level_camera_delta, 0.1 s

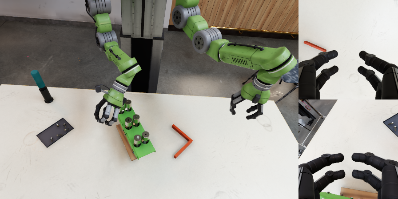R -156 636 423, -43 65 -63, -48 43 77, 13, tips 18 -15 130, 18 14 131, -18 14 131, -18 -14 131. L 425 573 463, 0 100 0, 93 0 -37, 42, tips 18 29 147, 18 -29 147, -18 -29 146, -18 29 147. Base. Camera 1591, 5 75 66, 100 -7 0

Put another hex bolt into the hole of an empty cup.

R456518518508521476499i500500500m500500500r500499499 L500500500500500500499t500499500i500500500m500499500r500501500 B500500500
